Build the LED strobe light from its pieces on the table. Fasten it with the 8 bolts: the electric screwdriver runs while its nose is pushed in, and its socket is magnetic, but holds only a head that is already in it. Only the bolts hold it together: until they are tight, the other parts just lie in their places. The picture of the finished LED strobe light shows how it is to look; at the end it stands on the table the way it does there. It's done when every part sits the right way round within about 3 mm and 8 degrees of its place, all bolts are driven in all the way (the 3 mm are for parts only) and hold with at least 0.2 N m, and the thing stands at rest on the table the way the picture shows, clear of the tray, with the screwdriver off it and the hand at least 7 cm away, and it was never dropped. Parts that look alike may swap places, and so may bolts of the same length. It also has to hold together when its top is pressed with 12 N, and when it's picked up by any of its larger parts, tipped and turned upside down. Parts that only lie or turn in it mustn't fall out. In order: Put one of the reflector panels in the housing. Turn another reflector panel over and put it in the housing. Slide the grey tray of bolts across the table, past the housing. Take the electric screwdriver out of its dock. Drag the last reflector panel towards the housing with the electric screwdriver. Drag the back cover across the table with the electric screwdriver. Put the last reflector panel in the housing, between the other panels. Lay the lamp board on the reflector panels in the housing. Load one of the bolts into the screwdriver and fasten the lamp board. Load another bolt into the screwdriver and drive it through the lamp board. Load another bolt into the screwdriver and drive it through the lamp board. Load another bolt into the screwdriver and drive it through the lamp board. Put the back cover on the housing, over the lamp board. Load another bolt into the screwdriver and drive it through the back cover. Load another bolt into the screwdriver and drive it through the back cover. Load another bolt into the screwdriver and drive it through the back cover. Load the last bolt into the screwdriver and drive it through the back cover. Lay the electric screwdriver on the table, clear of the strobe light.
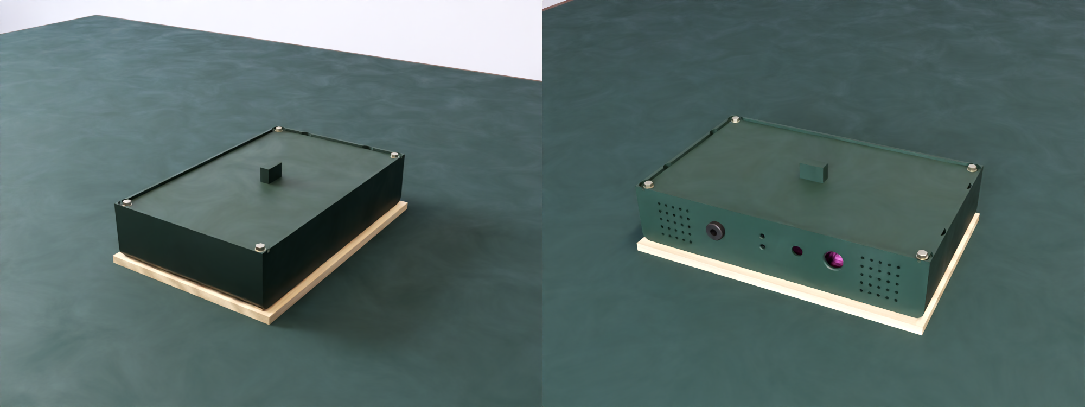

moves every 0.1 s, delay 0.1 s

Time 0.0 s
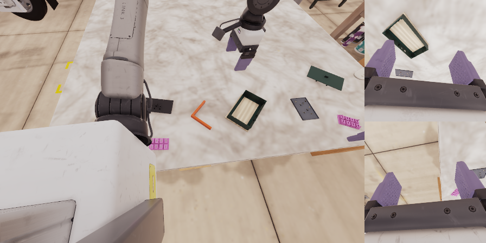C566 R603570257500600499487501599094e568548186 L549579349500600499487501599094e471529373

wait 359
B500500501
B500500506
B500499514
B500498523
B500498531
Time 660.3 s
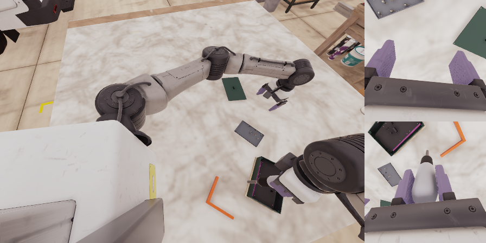C566 R566593247513597481418500443034e566537173 L608632338491600497472500596094e531586351

R485515544 L498504491500533502500
R485515542 L498505490500533502500
R487513535e493507537 L497505490500533501500
R490509527 L497505491500530501500
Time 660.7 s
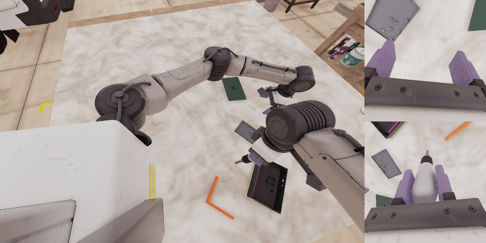C566 R560600265513597481418500443034e565541193 L607634334488599502521501598094e532585350

R495504515 L499503495500519501500
hold
hold
hold
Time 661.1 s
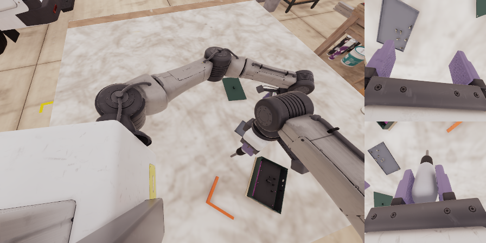C566 R558602271513597481418500443034e563542201 L606635332488599505543501590094e532586349

hold
hold
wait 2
L500500499500501500500
R500499501 L499501497500511500500
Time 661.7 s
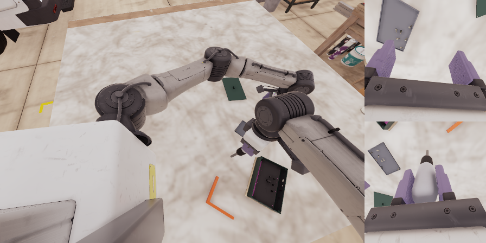C566 R558602271513597481418500443034e563542201 L606635332488599505543501590094e532585349

R499500502 L499503493501524501500
R499500502 L498505490501531501500e501497499
L498505489501533501500
L499504491501533501500
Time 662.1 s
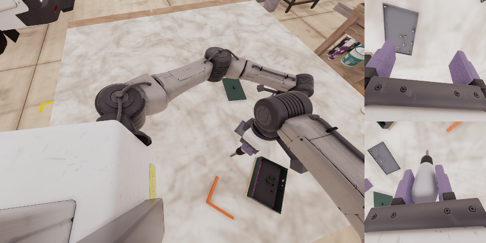C566 R558603271513597481418500443034e563543201 L605638328490599509571501570094e532586349

L498505491501533501500
L498504490501533501500
L498505490502533501500
L499504490501532500500
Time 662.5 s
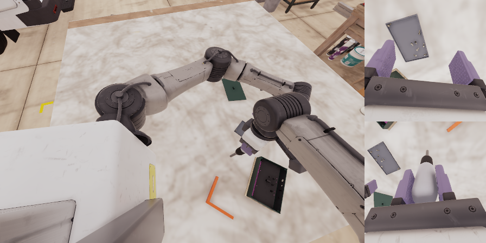C566 R558603271513597481418500443034e563543201 L605640324495599515596501528094e532586349

L499504490501532500500e498497504
L498504490501533500500
L498504489502533500500
L499504489501532499500
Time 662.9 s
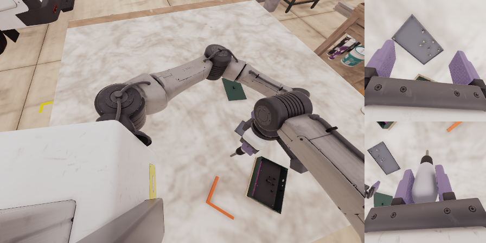C566 R558602271513597481418500443034e563542201 L604640320502598517599501485094e531584351

L500505490501532499500
L500504492501527500500
L500502494501521500500
L500501496501513500500
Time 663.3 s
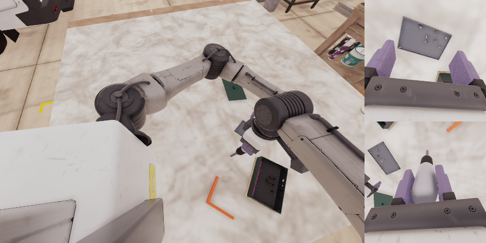C566 R558602271513597481418500443034e563542201 L603642316511598516582500443094e530585352

L499501499500506500500
hold
L500500500
hold
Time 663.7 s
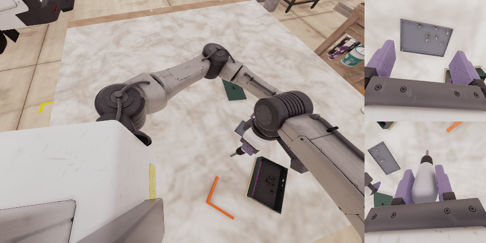C566 R558602271513597481418500443034e563542201 L603643315513598515574501433094e529585353

hold
hold
hold
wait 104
L501500500500501500494
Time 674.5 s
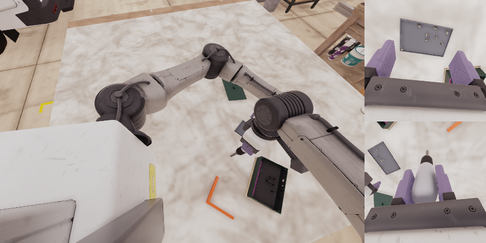C566 R558602271513597481418500443034e563542201 L603643315513598515574500433094e529585352

L501502498500504501500
L502504495499507502493
L504509490498513504504
L506513486497520506504e509502489
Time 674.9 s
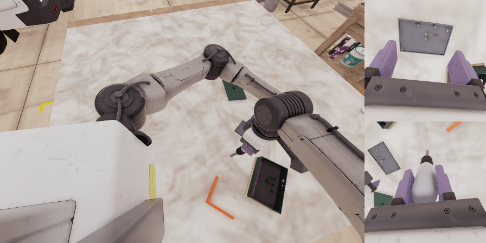C566 R558602271513597481418500443034e563542201 L604644313512598513569501427087e530585352

L506516482496525508504
L506516481496527508500
L506518481496528508504
L505517482496527508504
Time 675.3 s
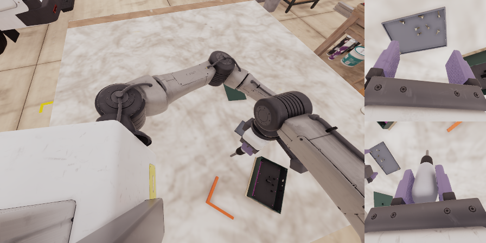C566 R558602271513597481418500443034e563542201 L606651306504600504537503407077e535588346

L504513485496522507504
L504509489497516505504
L502506495499509503504
L500503498500504501504
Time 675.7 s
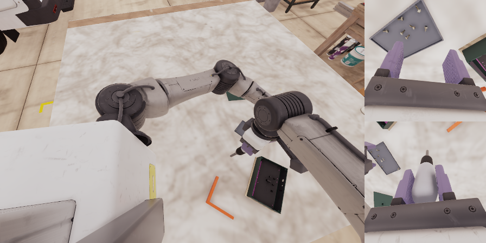C566 R558602271513597481418500443034e563542201 L608656300495600499508500400064e540592337

L500501500500502500504
L500500500500501500504
L500499500500500500504
L500499500500499500504
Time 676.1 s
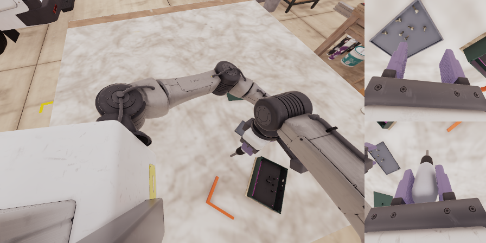C566 R558602271513597481418500443034e563542201 L608657300494600500506500400053e540592337

L501500500500500500504
L501500500500500500504
L500500500500500500504
L500500501500500500504
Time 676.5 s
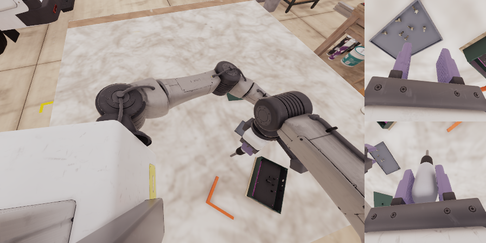C566 R558602271513597481418500443034e563542201 L608657299494600499506500400041e540592337

L500500501500500500504
L500500500500500500504
L500500500500500500504
L500500500500500500504
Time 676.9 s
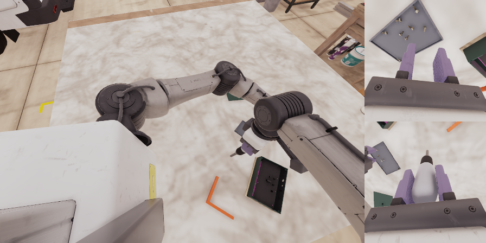C566 R558602271513597481418500443034e563542201 L608657300494600499506500400029e540592337

L500500500500500500504
L500500500500500500504
L500500500500500500504
L500500500500500500504
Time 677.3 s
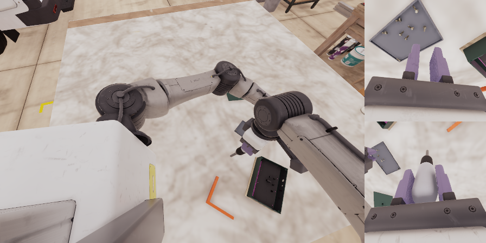C566 R558602271513597481418500443034e563542201 L608657300494600499506500400017e540592337

L501500500500500500504
L501500500500500500490
hold
L500499500500500500507
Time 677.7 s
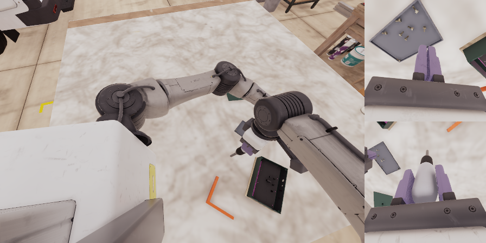C566 R558602271513597481418500443034e563542201 L608657300494600499506500400000e540592337

hold
hold
hold
hold
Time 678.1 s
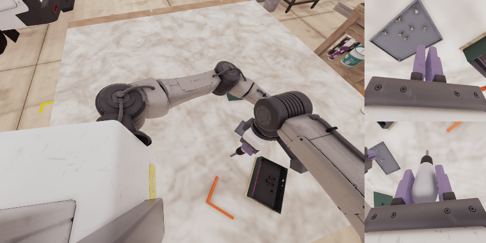C566 R558602271513597481418500443034e563542201 L608656300494600499506500400007e540592337

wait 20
L500500500500499500500
L500501500500496500500
L500501500500492500500
L501500499500486500500
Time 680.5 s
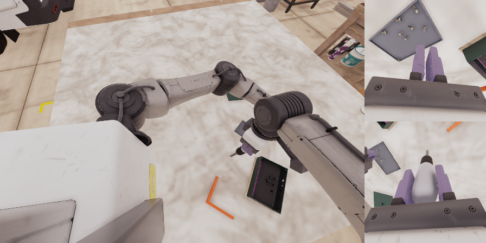C566 R558602271513597481418500443034e563542201 L608657300494600499510500400007e540592337

L501499499500480500500
L502499499500475500500e501498500
L502499499500473500500
L502499498500472500500
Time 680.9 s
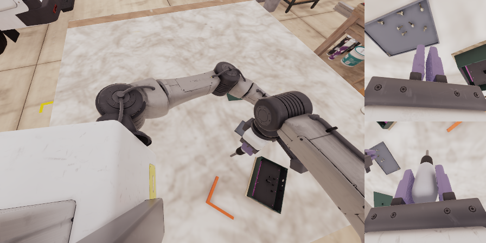C566 R558602271513597481418500443034e563542201 L608657299494600498536500407007e540592337

L501500498500474500500
L501500499500479500500
L502500500500485500500
L501500500500492500500
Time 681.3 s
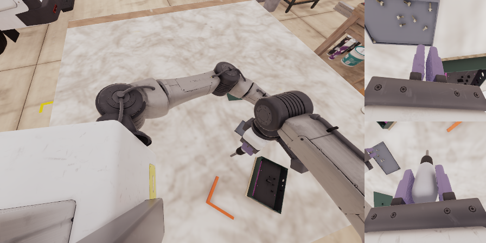C566 R558602271513597481418500443034e563542201 L609656298495600496567500426007e540593337

L501500499500497500500
hold
L500500500
hold
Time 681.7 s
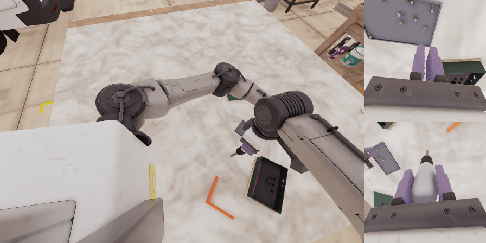C566 R558602271513597481418500443034e563542201 L609656298495600496573500431007e540593336

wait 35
L500504500499500501500
L498509499497500502497
L496518497494500505500
L494527495491500509500
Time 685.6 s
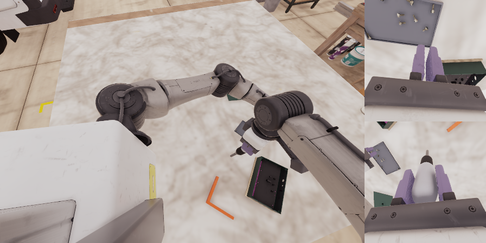C566 R558602271513597481418500443034e563542201 L609659298493600493573500431007e540596335

L494528495492500508504
L496523496494500505500
L499515498497500503500
L501509500499500501504
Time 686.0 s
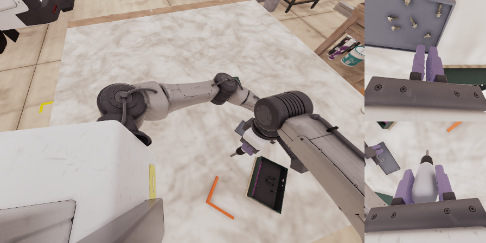C566 R558602271513597481418500443034e563542201 L607670296483597482573500431002e540602330

L501504501500500500504
L501502502
L502501503
L503501503500500500490
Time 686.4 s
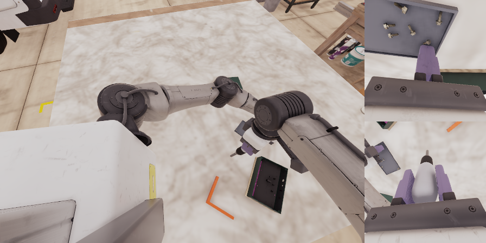C566 R558602271513597481418500443034e563542201 L607671296482597482573500431000e540603329

L504500504
L505500505
L505500506
L505500505
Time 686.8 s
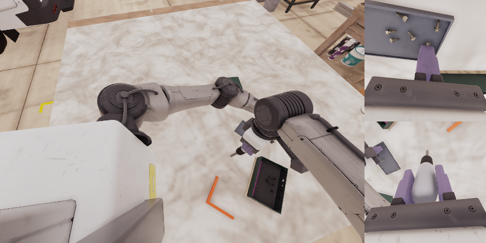C566 R558602271513597481418500443034e563542201 L609671298482597482573500431000e541602328

L504500504
L503500503
L502500502
hold
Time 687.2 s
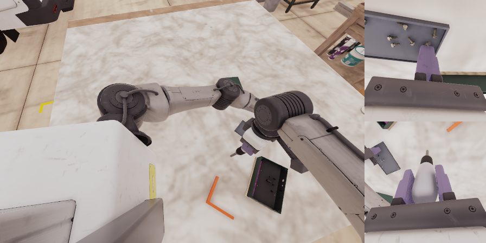C566 R558602271513597481418500443034e563542201 L610671300482597482573500431000e542602326

hold
hold
hold
hold
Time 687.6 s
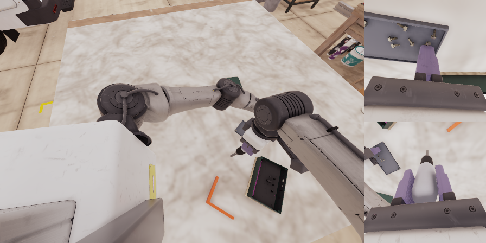C566 R558602271513597481418500443034e563542201 L611671300482597482573500431000e542602326

hold
hold
hold
hold
L500498500
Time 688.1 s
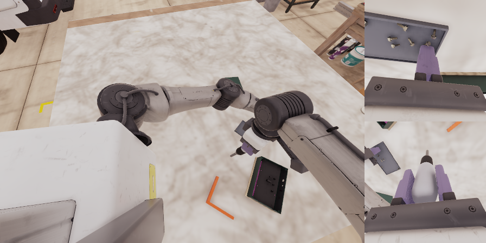C566 R558602271513597481418500443034e563542201 L610671300482597482573500431000e542602326

L499494500
L500490500501500499500e500491507
L501486500502500498514
L503480502504500496507
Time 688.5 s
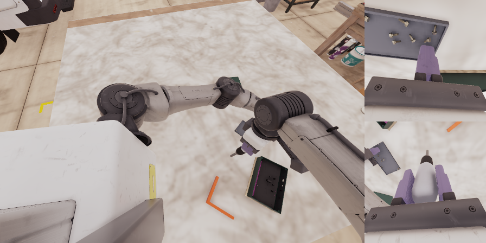C566 R558602271513597481418500443034e563542201 L610669300483597482573500431000e542601328

L504476503507500493509
L505476504508500492500
L505480503507500493500
L504487502505500496500
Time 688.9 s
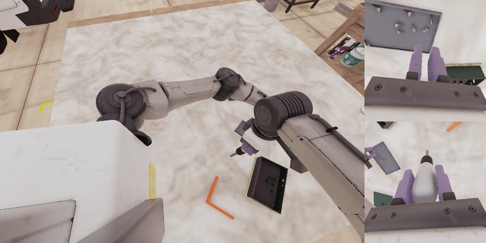C566 R558602271513597481418500443034e563542201 L612659301493599492573500431005e541594334

L501494501
hold
hold
hold
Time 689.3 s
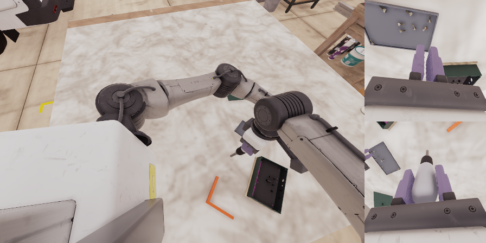C566 R558602271513597481418500443034e563542201 L612657302495600495573500431008e541593335

L501500500500500499500
hold
hold
hold
hold
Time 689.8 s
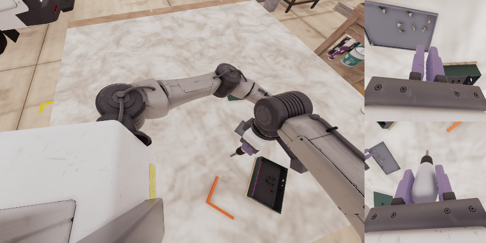C566 R558602271513597481418500443034e563542201 L612657302496600495573500431008e541593335

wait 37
L500500500500501500500
L500500500500504500500
L499500500500508500500
L499500501500511500500
L499500501500511500500
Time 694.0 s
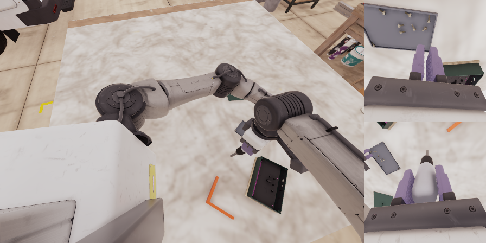C566 R558602271513597481418500443034e563542201 L612657301496600496568500427008e541593335

L500500501500510500500
L500500500500507500500
L500499500500504500500
hold
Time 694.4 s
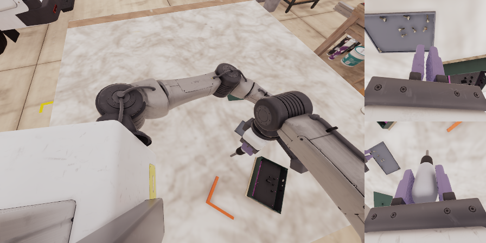C566 R558602271513597481418500443034e563542201 L612657302495600496557500418008e541593335

hold
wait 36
L500501500
L499504500501501500500
L498509500
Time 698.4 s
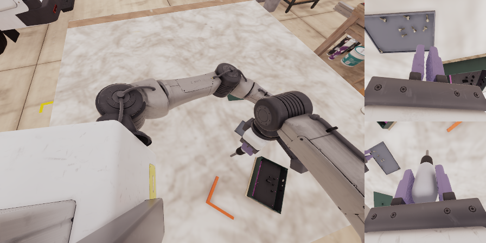C566 R558602271513597481418500443034e563542201 L612657302495600496556500417008e541593335

L497517499500502500500
L496525499500504500500
L494529499501504499500e498511496
L494527499501503499500
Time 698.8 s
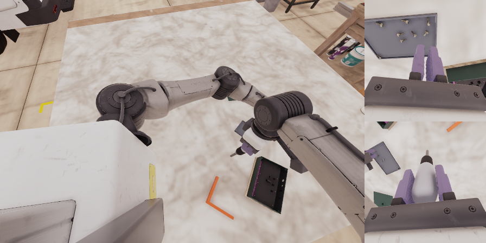C566 R558602271513597481418500443034e563542201 L610665302495600497552500415008e540597334

L497520499500502499500
L499514499
L500508500
L500505500
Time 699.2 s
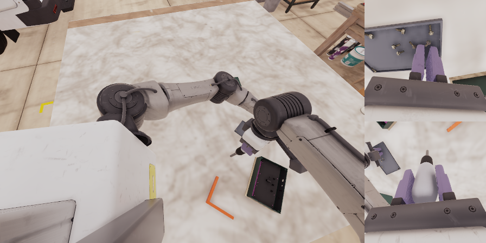C566 R558603271513597481418500443034e563543201 L609673301496600498550500414008e539600332

hold
hold
hold
hold
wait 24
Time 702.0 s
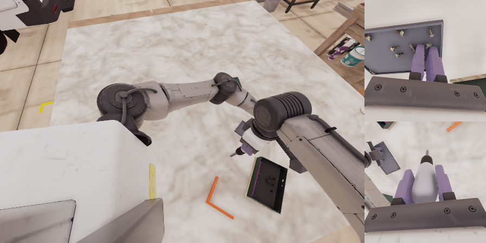C566 R558603271513597481418500443034e563543201 L609674301496600498551500414008e539601332

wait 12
L501501501
L501500501
hold
L501501501500500500497
L501502500
hold
L500502500500500500504
L500502499500500500497
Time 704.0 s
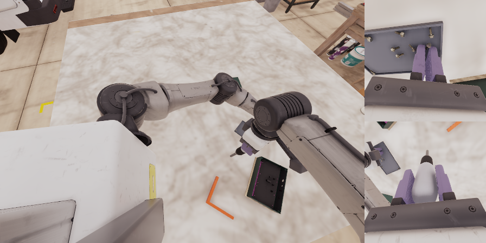C565 R558603271513597481418500443034e563543201 L609674301496600498551500414002e540601332

hold
hold
L500502499499500501504
hold
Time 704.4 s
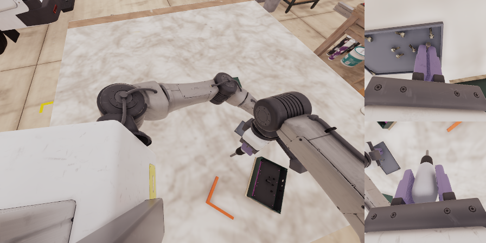C565 R558603271513597481418500443034e563543201 L609674301497600498551500414002e539601332

L500502499500501500504
hold
hold
hold
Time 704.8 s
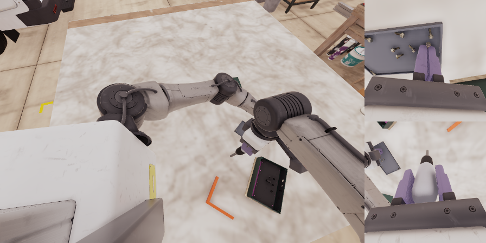C565 R558603271513597481418500443034e563543201 L609674301496600498550500413001e540601332

hold
hold
hold
hold
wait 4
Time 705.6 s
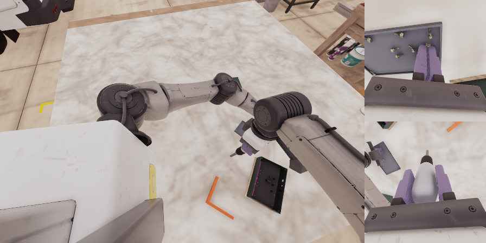C565 R558603271513597481418500443034e563543201 L609674301497600498550500413002e540601332

hold
hold
hold
hold
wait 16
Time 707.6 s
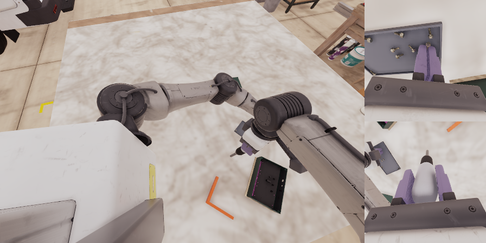C565 R558603271513597481418500443034e563543201 L609674301497600498550500413002e540601332

hold
L499502500500500501514
L499502500500500501507
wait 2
L500502497499500500500
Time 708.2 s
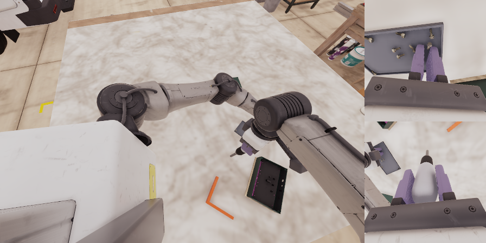C565 R558603271513597481418500443034e563543201 L609674302496600499550501413013e540601332

hold
hold
hold
hold
